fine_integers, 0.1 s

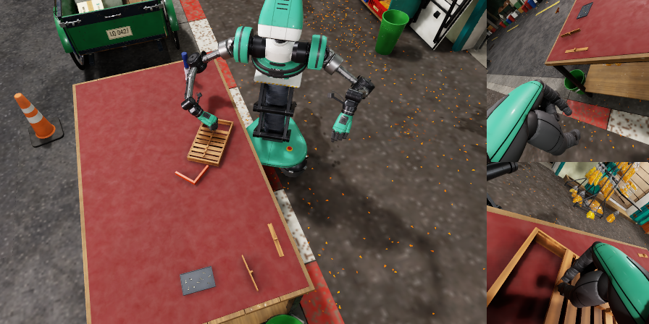R 433 -305 48, 2 11 -99, 10 99 12, 0, tips 16 40 124, 17 52 126, 6 44 65, -10 42 57, -21 41 52. L 541 350 261, 0 -1 -100, -96 26 0, 14, tips 15 -26 124, 15 -67 126, 7 -43 75, -10 -40 66, -21 -39 59. Base. Camera 1647 158 1579, -55 -13 -83, -21 98 -2
43275,-30525,4770,1621,31189,1794,0,1638,4028,12377,1706,5240,12574,618,4434,6473,-1005,4211,5702,-2142,4149,5181,54128,35026,26148,19048,-24932,116,1423,1529,-2598,12385,1531,-6705,12565,652,-4337,7452,-990,-3992,6615,-2108,-3876,5923,0,0,0

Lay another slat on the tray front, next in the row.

43293,-30569,4531,1617,31196,1363,0,1538,4529,12177,1800,4529,12329,615,4429,6458,-1015,4219,5691,-2108,4147,5177,54129,35014,26152,19047,-24930,117,1423,1539,-2578,12388,1555,-6685,12500,647,-4330,7454,-994,-3999,6563,-2091,-3873,5921,-9,-11,0
